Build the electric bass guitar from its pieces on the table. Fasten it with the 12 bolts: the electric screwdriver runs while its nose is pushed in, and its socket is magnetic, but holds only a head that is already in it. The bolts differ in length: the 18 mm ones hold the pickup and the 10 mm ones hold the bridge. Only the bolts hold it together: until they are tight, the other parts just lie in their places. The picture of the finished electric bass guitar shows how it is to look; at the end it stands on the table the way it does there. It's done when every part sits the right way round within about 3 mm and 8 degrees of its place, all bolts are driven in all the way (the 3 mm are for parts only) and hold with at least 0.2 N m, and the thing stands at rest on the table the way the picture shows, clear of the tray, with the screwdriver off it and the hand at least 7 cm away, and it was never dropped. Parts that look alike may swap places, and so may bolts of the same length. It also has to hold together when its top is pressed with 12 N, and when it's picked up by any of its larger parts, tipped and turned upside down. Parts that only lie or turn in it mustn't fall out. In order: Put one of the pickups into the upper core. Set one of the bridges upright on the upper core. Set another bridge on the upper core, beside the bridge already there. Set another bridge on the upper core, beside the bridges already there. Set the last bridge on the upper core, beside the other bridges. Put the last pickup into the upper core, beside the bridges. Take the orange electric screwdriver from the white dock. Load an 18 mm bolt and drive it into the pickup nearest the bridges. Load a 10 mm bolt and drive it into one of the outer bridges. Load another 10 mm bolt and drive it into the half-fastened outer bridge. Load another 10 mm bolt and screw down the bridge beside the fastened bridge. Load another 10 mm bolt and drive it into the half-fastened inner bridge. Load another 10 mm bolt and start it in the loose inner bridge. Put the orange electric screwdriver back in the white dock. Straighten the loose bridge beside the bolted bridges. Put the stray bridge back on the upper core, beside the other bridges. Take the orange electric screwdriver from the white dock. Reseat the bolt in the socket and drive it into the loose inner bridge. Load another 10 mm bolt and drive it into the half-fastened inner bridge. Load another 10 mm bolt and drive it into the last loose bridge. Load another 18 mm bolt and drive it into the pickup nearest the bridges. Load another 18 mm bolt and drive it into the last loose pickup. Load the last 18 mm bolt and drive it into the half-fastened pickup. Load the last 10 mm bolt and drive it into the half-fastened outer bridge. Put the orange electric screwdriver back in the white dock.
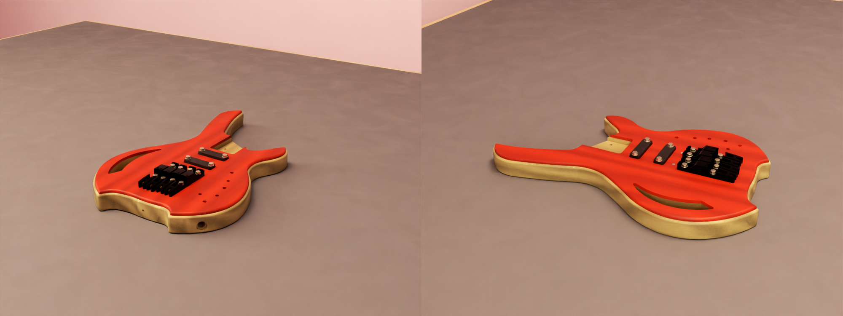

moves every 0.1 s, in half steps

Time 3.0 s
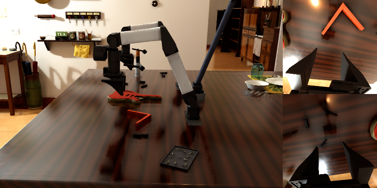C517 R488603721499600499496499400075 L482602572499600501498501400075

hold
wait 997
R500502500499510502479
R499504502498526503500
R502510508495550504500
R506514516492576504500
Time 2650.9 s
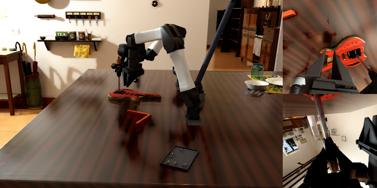C517 R466594654426512433567504426027 L484608621501600503442498581024

hold
hold
hold
hold
hold
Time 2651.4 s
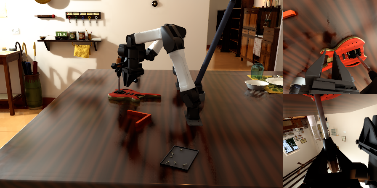C517 R466594654426512433567504426027 L484608621501600503442498581024

hold
hold
hold
hold
hold
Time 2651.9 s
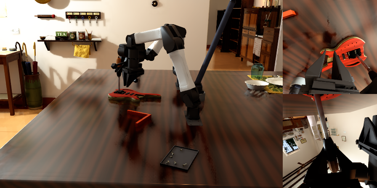C517 R466594654426512433567504426027 L484608621501600503442498581024

hold
hold
hold
hold
hold
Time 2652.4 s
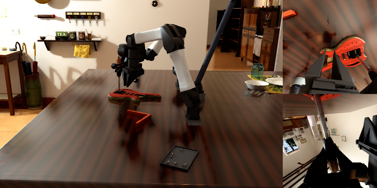C517 R466594654426512433567504426027 L484608621501600503442498581024

hold
hold
hold
hold
hold
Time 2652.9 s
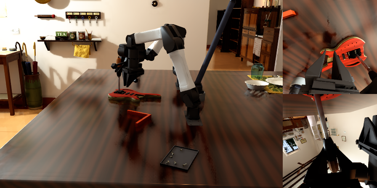C517 R466594654426512433567504426027 L484608621501600503442498581024

hold
hold
hold
hold
hold
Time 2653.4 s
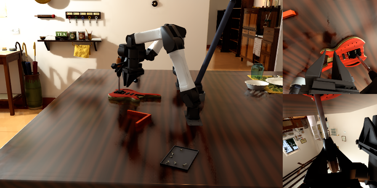C517 R466594654426512433567504426027 L484608621501600503442498581024

hold
hold
hold
hold
hold
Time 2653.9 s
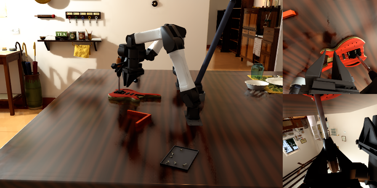C517 R466594654426512433567504426027 L484608621501600503442498581024

hold
hold
hold
hold
hold
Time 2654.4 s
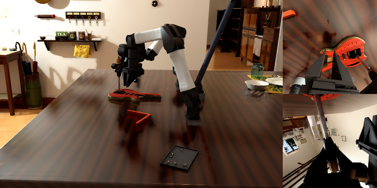C517 R466594654426512433567504426027 L484608621501600503442498581024

hold
hold
hold
hold
hold
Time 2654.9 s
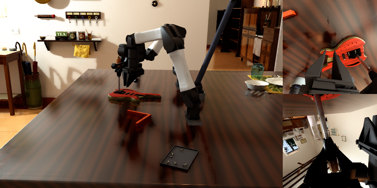C517 R466594654426512433567504426027 L484608621501600503442498581024

hold
hold
hold
hold
hold
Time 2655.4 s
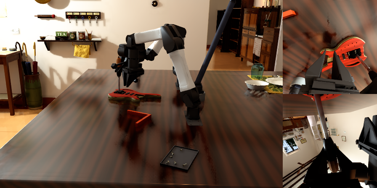C517 R466594654426512433567504426027 L484608621501600503442498581024

hold
hold
hold
hold
hold
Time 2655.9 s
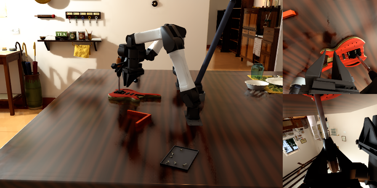C517 R466594654426512433567504426027 L484608621501600503442498581024

R497486498498500506500
R498494499499500504500
R500506500502500501500
R503526502503502495500
R508546506506502487500
